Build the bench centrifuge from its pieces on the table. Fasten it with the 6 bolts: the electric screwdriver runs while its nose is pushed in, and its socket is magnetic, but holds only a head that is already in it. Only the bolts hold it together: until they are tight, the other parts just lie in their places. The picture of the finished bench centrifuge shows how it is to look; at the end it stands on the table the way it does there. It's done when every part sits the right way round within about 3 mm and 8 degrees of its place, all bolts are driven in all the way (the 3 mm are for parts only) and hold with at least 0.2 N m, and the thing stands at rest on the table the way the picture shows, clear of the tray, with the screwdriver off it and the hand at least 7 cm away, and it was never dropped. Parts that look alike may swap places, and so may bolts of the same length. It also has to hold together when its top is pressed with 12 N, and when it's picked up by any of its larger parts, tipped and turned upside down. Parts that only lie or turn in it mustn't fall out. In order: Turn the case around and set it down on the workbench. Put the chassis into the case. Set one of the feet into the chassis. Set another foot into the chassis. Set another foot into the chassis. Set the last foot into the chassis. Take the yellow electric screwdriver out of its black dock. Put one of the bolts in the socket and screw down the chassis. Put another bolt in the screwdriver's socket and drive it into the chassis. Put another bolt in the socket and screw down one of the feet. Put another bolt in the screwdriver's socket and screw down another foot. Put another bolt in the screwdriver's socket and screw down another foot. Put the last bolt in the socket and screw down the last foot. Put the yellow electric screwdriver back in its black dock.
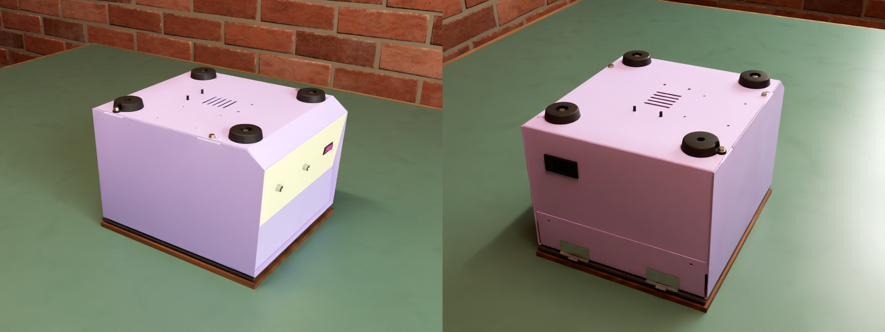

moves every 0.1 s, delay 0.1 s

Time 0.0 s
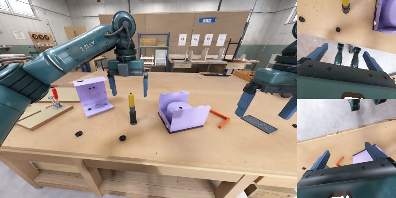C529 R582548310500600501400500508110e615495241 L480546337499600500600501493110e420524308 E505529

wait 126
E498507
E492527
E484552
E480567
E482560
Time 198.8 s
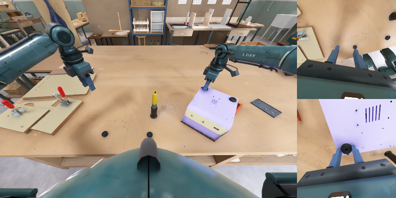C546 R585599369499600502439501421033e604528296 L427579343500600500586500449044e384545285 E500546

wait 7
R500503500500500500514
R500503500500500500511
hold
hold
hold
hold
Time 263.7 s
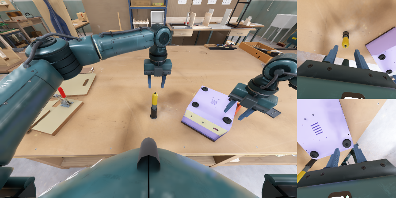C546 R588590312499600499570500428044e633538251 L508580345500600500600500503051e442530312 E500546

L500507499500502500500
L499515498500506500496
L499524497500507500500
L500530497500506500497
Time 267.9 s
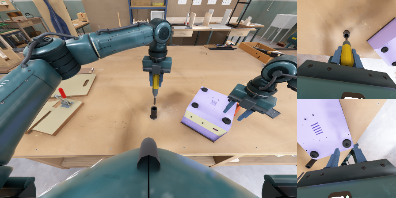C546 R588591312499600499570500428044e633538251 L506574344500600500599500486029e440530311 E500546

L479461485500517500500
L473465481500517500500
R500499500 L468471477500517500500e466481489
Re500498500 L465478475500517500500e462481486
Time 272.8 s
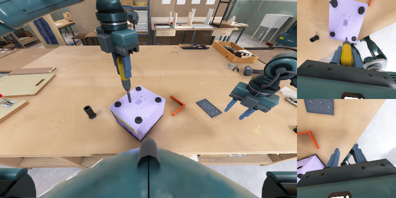C546 R588589312499600499570500428044e631537251 L478549323500600500577500436029e408513299 E500546

B500462500
B501464500
B501464500
B500466500
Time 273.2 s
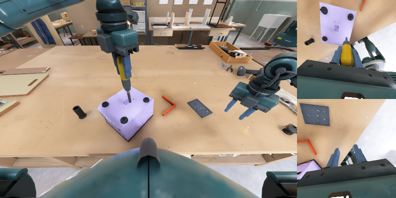C546 R588589312499600499570500428044e631537251 L478549323500600500577500436029e408513299 E500546

B500467500
B500469499
B500470499
B500472500
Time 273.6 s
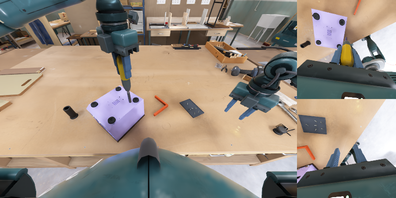C546 R588589311499600499570500428044e632537251 L478549323500600500577500436029e408513299 E500546

B500473501
B500475500
B500477500
B500479500
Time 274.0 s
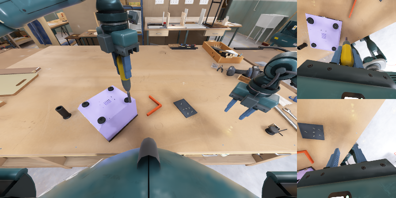C546 R588589312499600499570500428044e632537251 L478549323500600500577500436029e409513299 E500546

B500481500
B500483500
B500486500
B500488500
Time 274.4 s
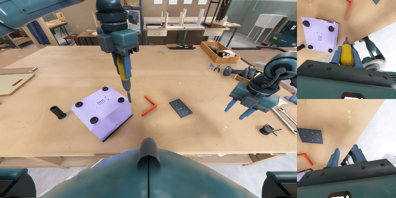C546 R588589312499600499570500428044e632537251 L478549323500600500577500436029e409513299 E500546

B500490500
B500492500
B500494500
hold
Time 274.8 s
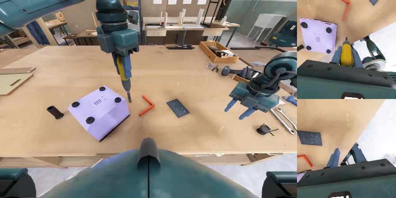C546 R588589312499600499570500428044e633537251 L478549323500600500577500436029e410513299 E500546

hold
hold
hold
hold
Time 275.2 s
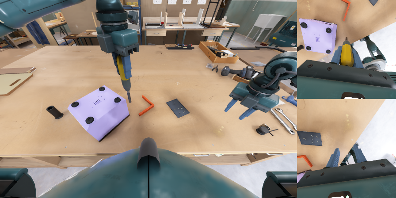C546 R588589312499600499570500428044e633537251 L478549323500600500577500436029e410513299 E500546

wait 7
R500502500 L500501500
R500507500e500507500 L500506500
R500511500e500512500 L500511500
R500510500 L500510500
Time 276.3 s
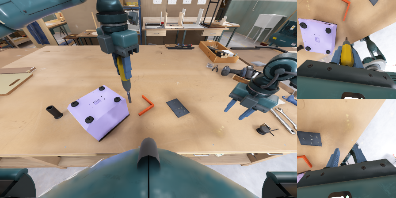C546 R588590312499600499570500428044e633536251 L478550323500600500577500436029e410512300 E500546

R500504500
hold
hold
hold
hold
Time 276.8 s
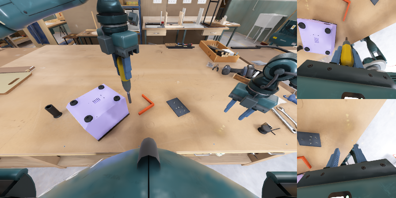C546 R588590312499600499570500428044e633537251 L478550323500600500577500436029e410513300 E500546

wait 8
R500500500500500500503
R495503504500499500500
R488508512500498500494
R480515522500496500500
R473520530500494500491
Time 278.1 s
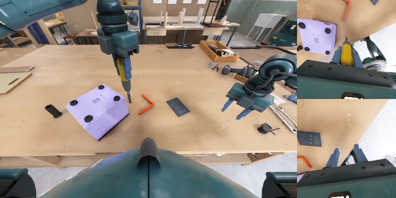C546 R586591314499600499571500429045e632536255 L478550323500600500577500436029e410513300 E500546

R468522534500493500500
R467521534500494500497
R467521535501494500500
R468521536501493500497
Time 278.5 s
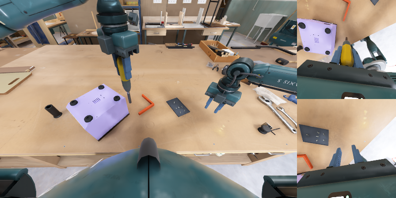C546 R573600327499600498577499436033e625536273 L478550323500600500577500436029e410513300 E500546

R468521536501493500500
R468520534500493500500
R467521533500493501500
R467522533501494501500
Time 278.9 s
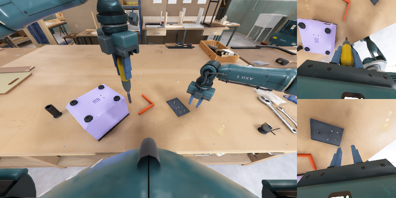C546 R558610343499600497584499445030e608540294 L478550323500600500577500436029e410513300 E500546

R470520530501494500500
R476516525501495500500
R486509515501497500500
R495503506
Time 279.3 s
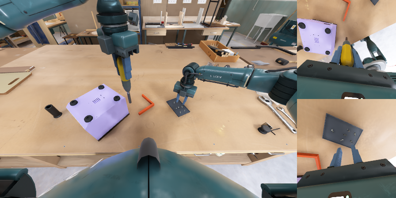C546 R547618354499600497587500451030e597544302 L478550323500600500577500436029e410513299 E500546

hold
R501500500
hold
R500500500
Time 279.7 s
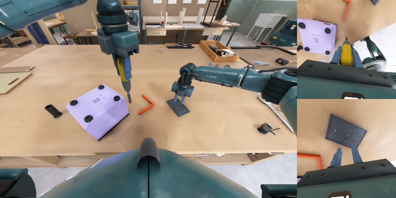C546 R545619355499600498588500452030e595545303 L478550323500600500577500436029e410513300 E500546

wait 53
R500500500500500502500
R498499501500500507500
R497497501501501514503
R495494501502501522500
R495493501502502527496
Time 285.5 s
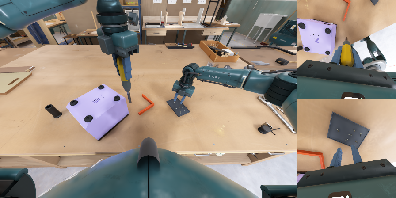C546 R545618356489599498587509452031e599546301 L478550323500600500577500436029e410513300 E500546

R494492501503503528500
R495492502504504528500
R495491503504506528500
R497492504504509527500
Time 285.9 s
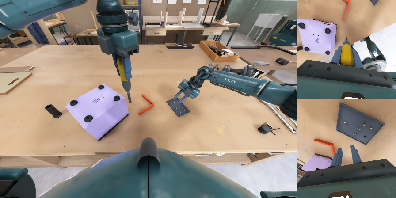C546 R542614356450587504574544450027e609553292 L478550323500600500577500436029e410513300 E500546

R498492505505511527500e516517478
R498493505505513526497
R499494506505515524507
R501495507504517522500
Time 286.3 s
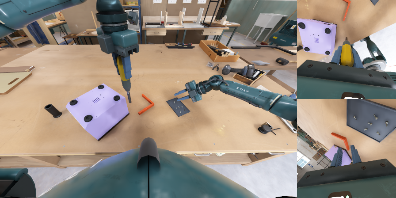C546 R541610358423560519542571444024e616560282 L478549323500600500577500436029e410513299 E500546

R503497507504519521500
R503499507503521519500
R504501507501523517500
R505501508500524515497
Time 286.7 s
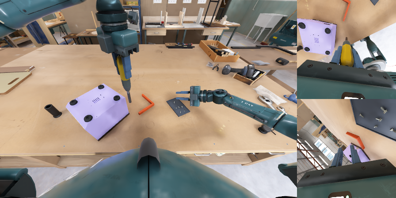C546 R542608362417533544502581442024e619569272 L478549323500600500577500436029e410513299 E500546

R506504507498525513507
R506505506495526511500
R505505505493527509500
R505506505492526507500
